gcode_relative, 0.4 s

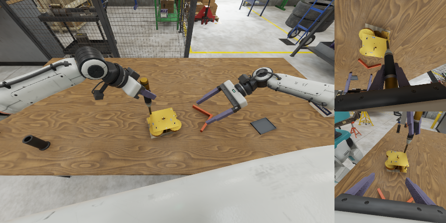R 424 -256 129, 0 77 -64, 100 0 0, 110. L 516 -16 207, 30 -50 -81, 86 50 0, 32. Base. Head -12 54. Camera 141 -15 577, 58 -12 -81, -21 -98 0

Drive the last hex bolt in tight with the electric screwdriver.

T2 G91 G1 X0.4 Y-0.1 Z-1.1 A0.0 B0.0 C0.0 S21.8
